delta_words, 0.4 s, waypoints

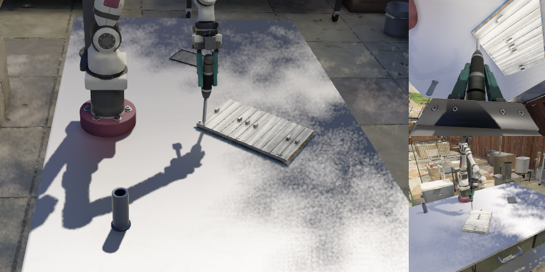R 60 755 1404, 9 94 -34, 97 0 24, 31. Camera 925, 4 56 83, 100 -7 0

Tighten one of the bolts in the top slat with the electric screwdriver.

R down 3 away 1 tipaway 0 close 31
